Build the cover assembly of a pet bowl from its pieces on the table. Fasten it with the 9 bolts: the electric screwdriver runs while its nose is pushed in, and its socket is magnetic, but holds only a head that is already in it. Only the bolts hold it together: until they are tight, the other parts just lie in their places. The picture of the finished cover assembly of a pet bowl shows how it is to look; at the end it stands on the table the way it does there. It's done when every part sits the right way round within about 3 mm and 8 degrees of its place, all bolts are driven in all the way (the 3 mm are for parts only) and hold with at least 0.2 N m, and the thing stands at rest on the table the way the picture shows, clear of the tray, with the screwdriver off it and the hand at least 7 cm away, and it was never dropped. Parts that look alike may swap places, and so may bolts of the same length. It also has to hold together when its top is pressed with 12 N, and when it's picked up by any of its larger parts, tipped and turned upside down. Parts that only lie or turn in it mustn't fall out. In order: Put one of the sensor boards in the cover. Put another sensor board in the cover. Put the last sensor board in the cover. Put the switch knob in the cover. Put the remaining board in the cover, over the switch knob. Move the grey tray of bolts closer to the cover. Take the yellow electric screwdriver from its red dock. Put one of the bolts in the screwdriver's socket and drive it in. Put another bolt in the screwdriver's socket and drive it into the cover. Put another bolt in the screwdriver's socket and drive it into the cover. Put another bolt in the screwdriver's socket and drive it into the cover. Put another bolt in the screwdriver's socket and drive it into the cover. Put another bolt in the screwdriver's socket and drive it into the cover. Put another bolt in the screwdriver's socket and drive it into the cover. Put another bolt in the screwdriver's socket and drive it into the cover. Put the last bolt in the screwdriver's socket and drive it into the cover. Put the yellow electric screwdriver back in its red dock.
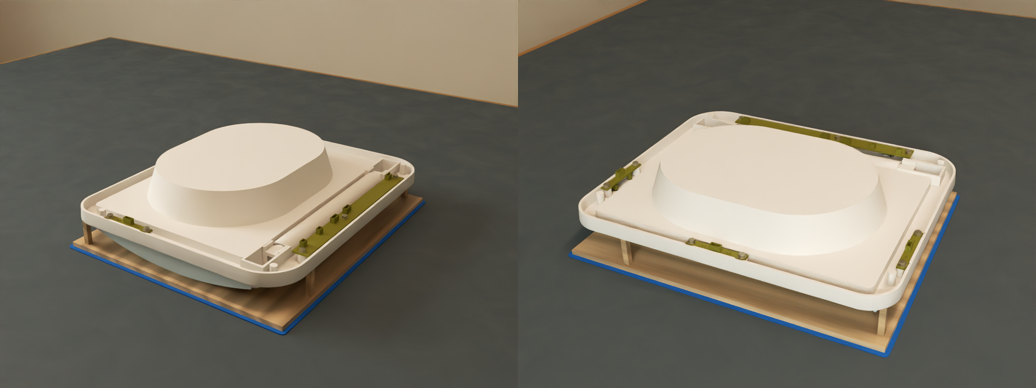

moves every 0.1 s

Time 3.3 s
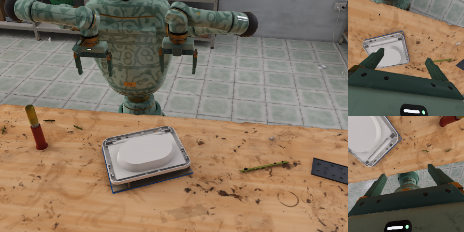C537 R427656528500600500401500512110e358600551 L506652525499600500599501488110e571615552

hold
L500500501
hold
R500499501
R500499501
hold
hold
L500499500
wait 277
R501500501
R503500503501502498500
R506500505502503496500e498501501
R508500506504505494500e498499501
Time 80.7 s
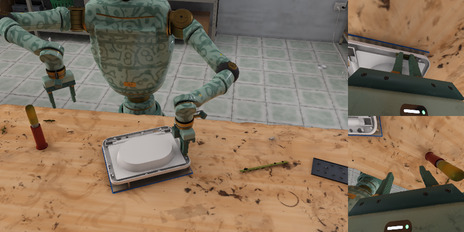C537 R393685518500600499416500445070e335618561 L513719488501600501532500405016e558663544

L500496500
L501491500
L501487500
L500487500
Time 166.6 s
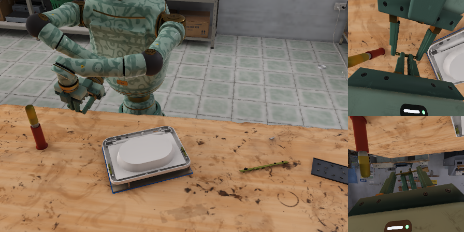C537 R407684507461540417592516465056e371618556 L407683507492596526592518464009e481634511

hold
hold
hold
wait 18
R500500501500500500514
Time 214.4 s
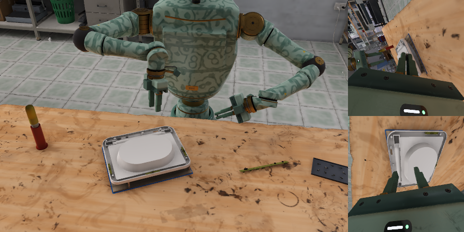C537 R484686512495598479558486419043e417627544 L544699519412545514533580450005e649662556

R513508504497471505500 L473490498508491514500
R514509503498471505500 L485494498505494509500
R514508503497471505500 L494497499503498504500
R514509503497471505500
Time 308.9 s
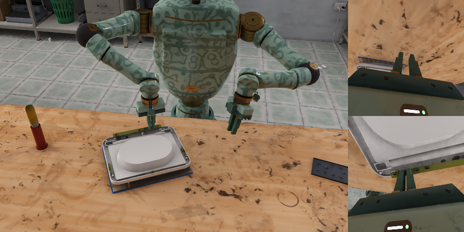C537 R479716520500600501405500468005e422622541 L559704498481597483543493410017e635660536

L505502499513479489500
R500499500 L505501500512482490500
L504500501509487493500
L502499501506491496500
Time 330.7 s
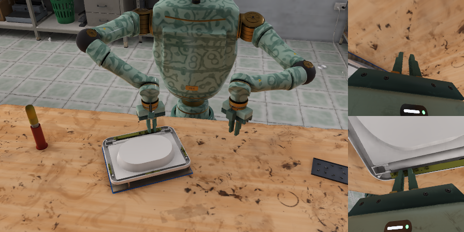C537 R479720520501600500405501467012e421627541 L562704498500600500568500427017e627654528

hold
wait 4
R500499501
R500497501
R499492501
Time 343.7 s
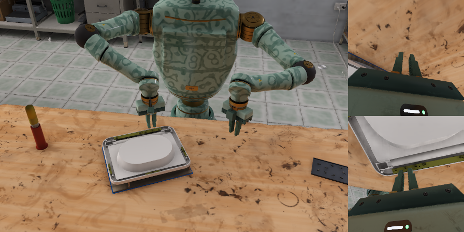C537 R479714520501600500405501467012e420623543 L562704497500600500567500426017e628654528

R493488494 L524502495500510500540
R487484489500500501500 L534502492500514500540
R482483484 L541502490500516500540
R479485481 L544502488500516500540
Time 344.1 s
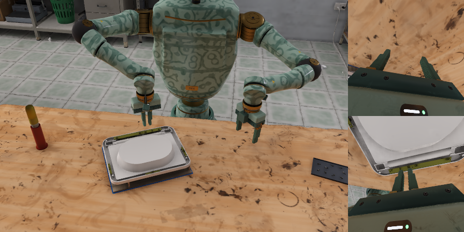C537 R475709516500600500405500467012e417620546 L574705495500600501554501416081e636654535

R482490484 L544502487500516500513
R487495489499500500500 L544501487499515500500
R493498494 L545501488499514499500
L546501489500514499500
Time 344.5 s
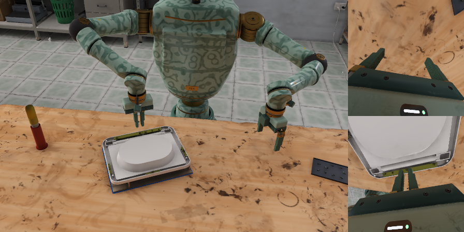C537 R468705510500600499405500467012e414619548 L596706488500600500530500405109e644653543

L546502489500513500500
L546503489500513500500
L546504489499514500500
L545505489499514499500
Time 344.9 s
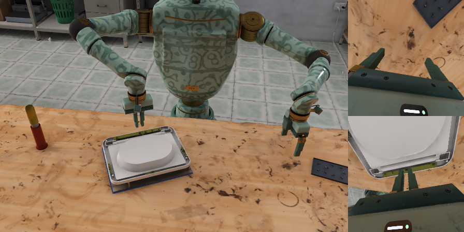C537 R468705509500600499405500468012e414619548 L616708483499600501510501400109e649652548

L544506489499513499500
L543508488500514499500
R500499500 L543509488500514500500
L544510489499515500500
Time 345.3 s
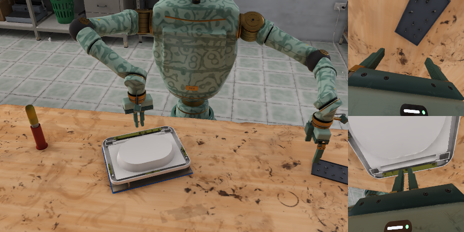C537 R468705509500600499405500468012e414619548 L633711479500600501491501400109e649652549

L544512489499516499500
L540515488499516499500
L532518490499514499500
L523519493499511499500
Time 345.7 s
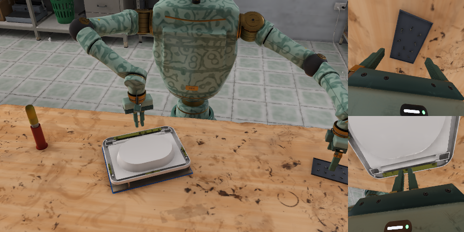C537 R468705509500600499405500468012e414619548 L654718474500600501466500406109e645655545

L513515497499506499500
L505509498499502499500
L501505499
hold
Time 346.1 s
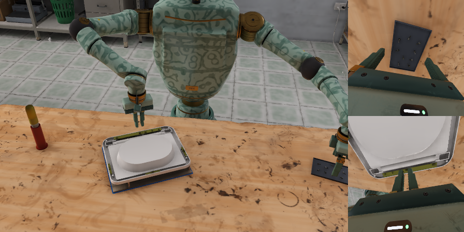C537 R468705509500600499405500468012e414619548 L657723473500600500461500408109e643657543

L500500500500500500500
L500499500
hold
hold
hold
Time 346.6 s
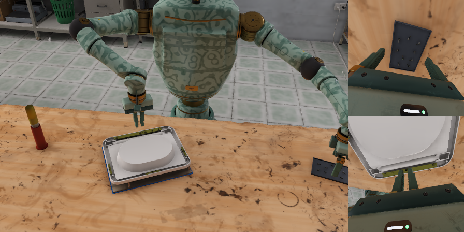C537 R468705509500600499405500468012e414619548 L657723473500600500461500408109e643657543

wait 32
L499502500
L499505500
L499510499500501500500
L500513498500501501500
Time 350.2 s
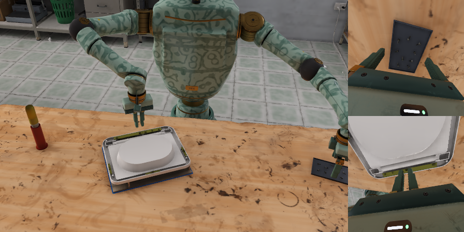C537 R468705509500600499405500468012e414619548 L657726473500600500460500408109e642658542

L500513499
L500510500500500500500
L500507500
L500504500
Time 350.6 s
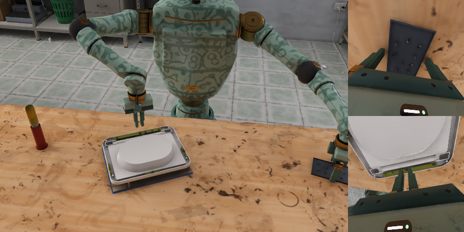C537 R468705509500600499405500468012e414619548 L657731472499600501460500408109e639660540

L500502500
hold
hold
L500499500500500500477
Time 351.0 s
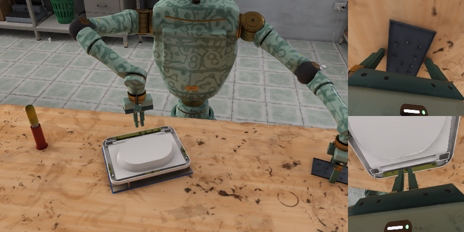C537 R468705509500600499405500468012e414619548 L657731472499600500460500408109e638661540

hold
hold
hold
hold
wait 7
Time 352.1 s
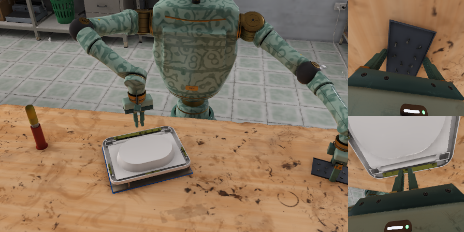C537 R468705509500600499405500468012e414619548 L657731472499600501460500408096e638661540

hold
hold
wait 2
L500496500
L500493501
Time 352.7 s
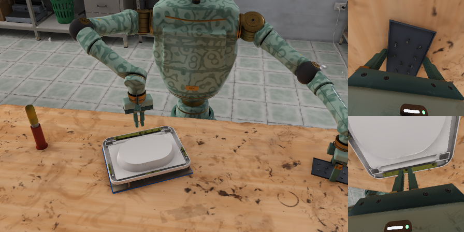C537 R468705509500600499405500468012e414619548 L657731472499600501460500408096e638661540

L500488501
L498484502
L494479503
L486478503
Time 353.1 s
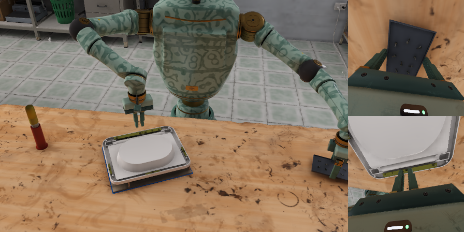C537 R468705509500600499405500468012e414619548 L657727472500600501460500408096e642659542

L476479505
L465481508
L458482509
L454484510
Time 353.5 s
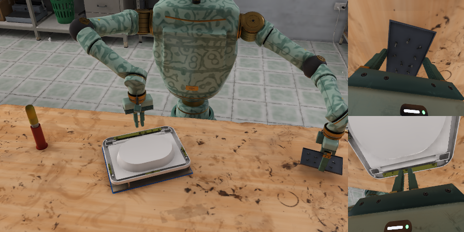C537 R468705509500600500405500468012e414619548 L645720475500600500460500408096e646657547

L453487510
L452490510
L451492509
L451493509500500500500
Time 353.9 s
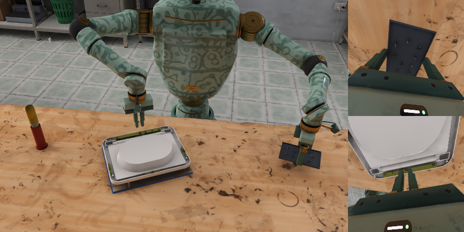C537 R468705509500600500405500468012e414619548 L622716479500600500460500408096e646657547

L451494511
L450496512
L451498511
L451500510
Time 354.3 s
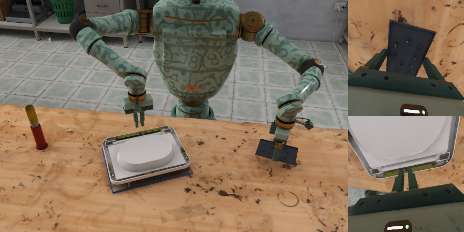C537 R468705509500600499405500468012e414619548 L601716484500600500460500408096e642660543

L452503509
L452505509
L454508510
L458510510
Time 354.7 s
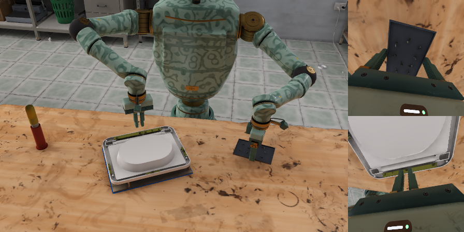C537 R468705509500600499405500468012e414619548 L580719487501600500460500408096e633664537

L465512510
L475512507
L486512504
L494509502
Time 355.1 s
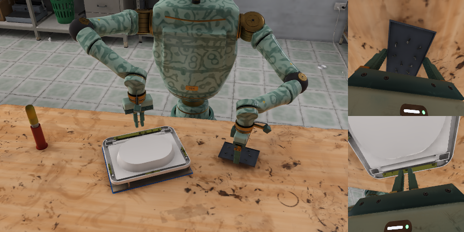C537 R468705509500600499405500468012e414619548 L569725490500600500460500408096e626669534

L498505502
L500501501
hold
hold
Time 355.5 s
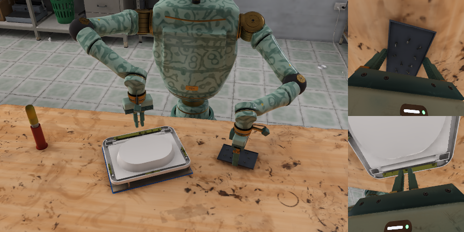C537 R468705509500600499405500468012e414619548 L568729490500600500460500408096e625671535

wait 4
L500497501
L500498502
L500499502
L500500501
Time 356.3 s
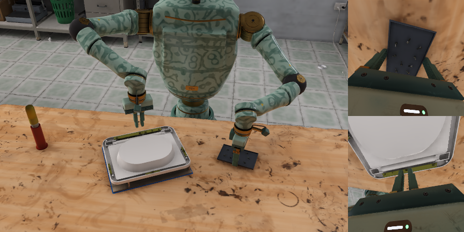C537 R468705509500600499405500468012e414619548 L568729490500600500460500408096e625671535

L500501501
L500500501
L500499500
hold
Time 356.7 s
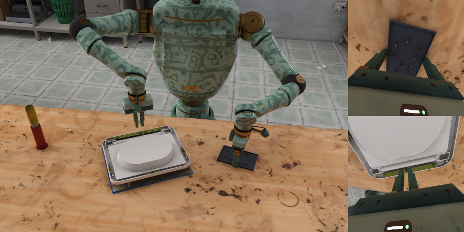C537 R468705509500600499405500468012e414619548 L568731490500600500460500408096e625672535

L499497501
L499497501
hold
L500498500
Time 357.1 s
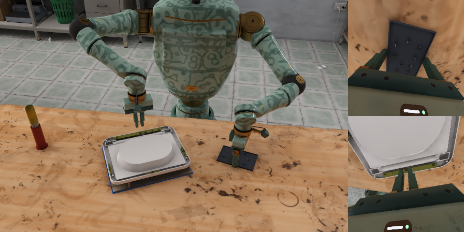C537 R468705509500600499405500468012e414619548 L568731490500600500460500408096e625672535

hold
L500496501
hold
hold
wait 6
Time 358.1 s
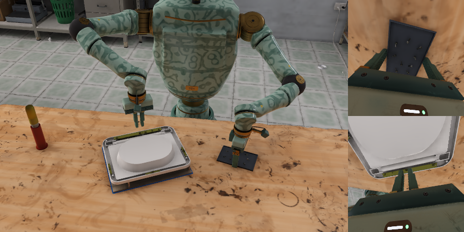C537 R468705509500600499405500468012e414619548 L568731490500600500460500408096e625672535

L500499501500500500514
L500499501500499500510
L500500501
hold
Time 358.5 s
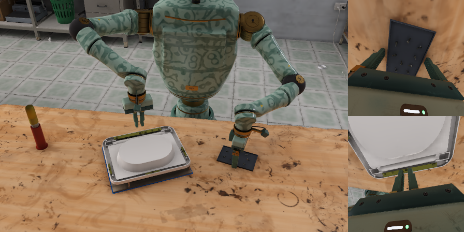C537 R468705509500600499405500468012e414619548 L568731490500600500461500408106e624672535

hold
hold
hold
L500498501
L500495500
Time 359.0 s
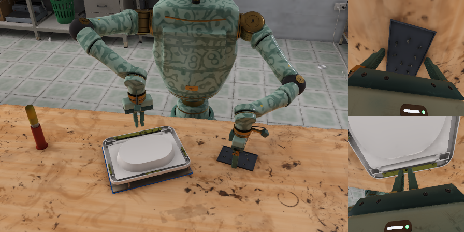C537 R468705509500600499405500468012e414619548 L568731490500600501461500408106e624672535

L500491500
L500487501
L500484501
L500484500
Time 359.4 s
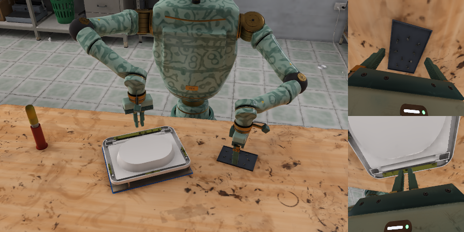C537 R468705509500600499405500468012e414619548 L568725490500600500461500408106e625669534

L500488500
L500492501
L500496501
hold
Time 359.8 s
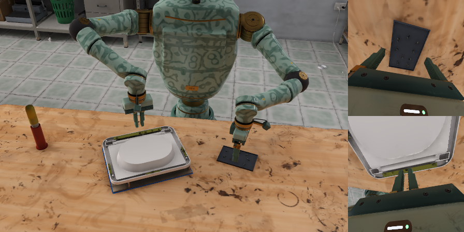C537 R468705509500600499405500468012e414619548 L568722490500600500461500408106e626667533

hold
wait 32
R497498500 L500498500
R490495500499501501500 L500495501
R480492500499502502540 L498488503
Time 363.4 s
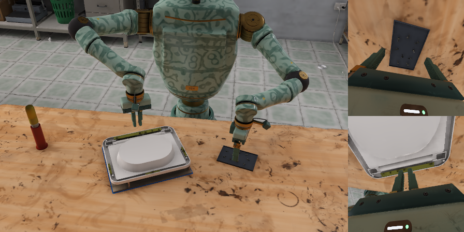C537 R465704509499600499405499468012e413619549 L567721491500600501461501408106e626667533

R468488501499504504540 L496478506
R460484501499505504540 L494472509
R455481500500504504514 L490470514
R453480500500504503500 L489472516
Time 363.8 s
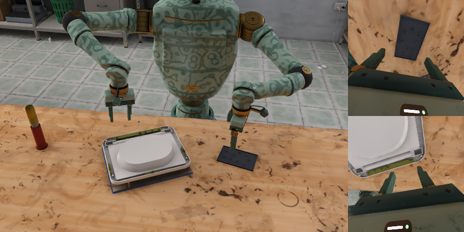C537 R449698509494600498404494474058e405616558 L564710494500600500461500408106e627661531

R453479500500504503500e480503528 L491479512
R453479500500503503500 L494488508
R453480500501503502500 L497495504
R452479499501504501500 L500498501
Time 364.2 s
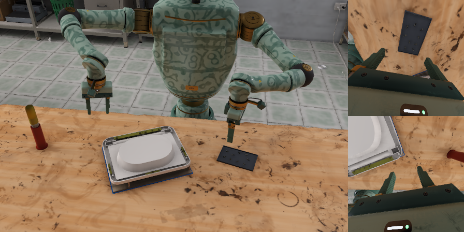C537 R426688509492600499402491480058e398617570 L562704498500600500461500408106e627657529

R452480499501504501500
R452481500501503501500
R452482499501503500500
R452482499500503500500
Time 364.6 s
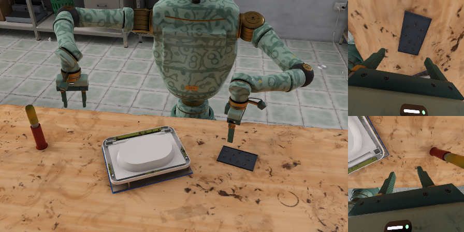C537 R405679508492600500401492485058e394617578 L562704498500600500461500408106e627657529

R452483499500503500500
R451484500500503500500
R452485500500503499500
R452487500500503498500
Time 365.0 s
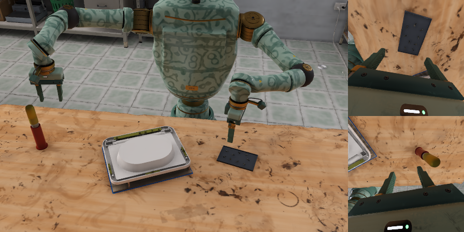C537 R386673508494600501401494489058e393618580 L562704498500600500461500408106e627657529

R452490500500504498500
R454494499499504498500e506498485
R462501498499503498500
R473506498499502498500
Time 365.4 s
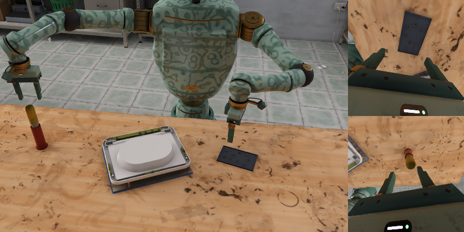C537 R365672508500600501400500494058e396618574 L562704498500600500461500408106e627657529

R484507498
R493506498
R498503499499500501500
hold
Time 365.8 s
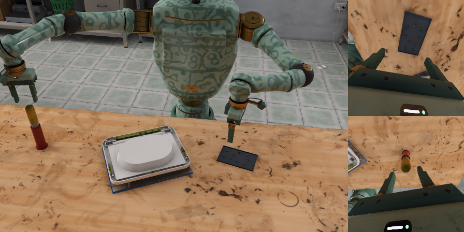C537 R362674508500600500400500495058e397620571 L562704498500600500461500408106e627657529

hold
R501499500
hold
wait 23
R500500501
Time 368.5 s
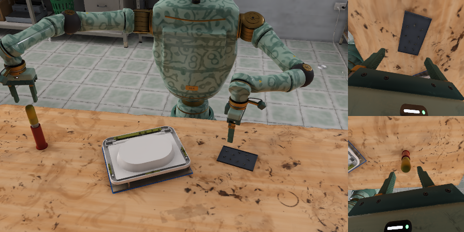C537 R362674507500600500400500495058e397620571 L562704498500600500461500408106e627657529

R501503500
R501507500
R501512501
R501518503
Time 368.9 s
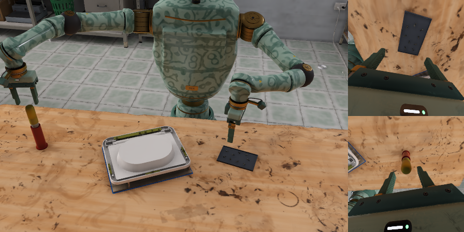C537 R363677507500600500400500495058e396621572 L562704498500600500461500408106e627657529

R501524503
R500527502
R500529500
R501528499
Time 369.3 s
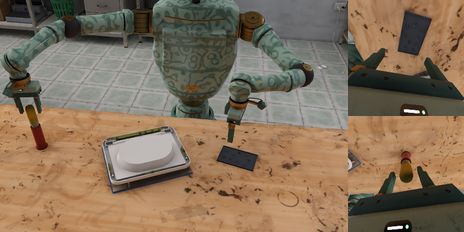C537 R363689508500600500400500495058e395626572 L562704498500600500461500408106e627657529

R500523500
R500517501
R500511500
R500506500
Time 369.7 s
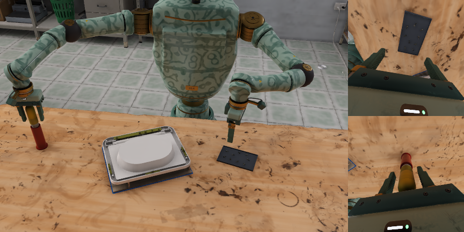C537 R363697508500600500400500495058e396630571 L562704498500600500461500408106e627657529

hold
R500500501
R500500501500500500460
R500500501500500500460
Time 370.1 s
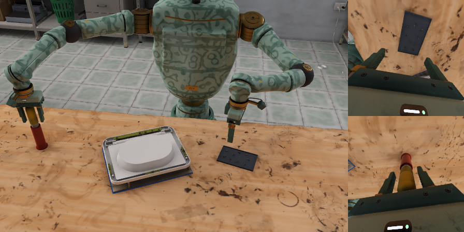C537 R363698508500600500400500495054e396630571 L562704498500600500461500408106e627657529

R500499500500500500460
R501499500500500500467
hold
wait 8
R501497501
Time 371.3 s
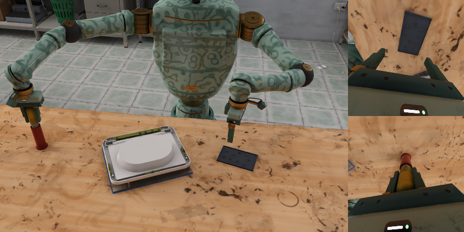C537 R363698508499600500400499495033e396630571 L562704498500600500461500408106e627657529

R501494501
R501487501e500492500
R500479501
R500470500
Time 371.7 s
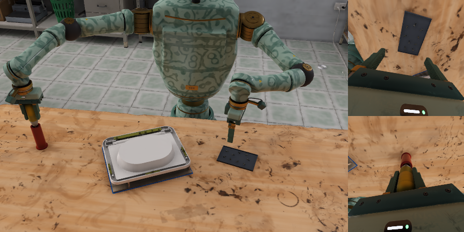C537 R363693508500600499400500495033e396627571 L562704498500600500461500408106e627657529

R500465501 L500500501
R500461501
R500459501
R500460500
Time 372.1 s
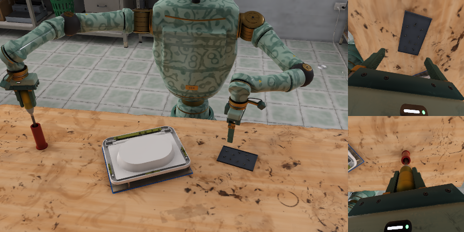C537 R363677508500600499400500495033e396621573 L562704498500600501461501408106e627657529

R500464500
R501472500
R501481500
R500489500
